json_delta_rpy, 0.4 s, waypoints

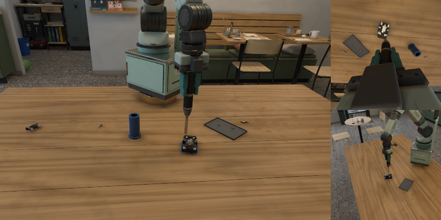R 256 352 215, 0 0 -100, 87 -50 0, 30. Camera 868 742 508, -70 -55 -45, -63 77 3

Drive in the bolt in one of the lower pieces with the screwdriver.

{"arm": {"position": {"x": 2.4, "y": -5.3, "z": -13.5}, "rotation": {"roll": 0.1, "pitch": 0.0, "yaw": 0.0}, "grip": 0.00}}
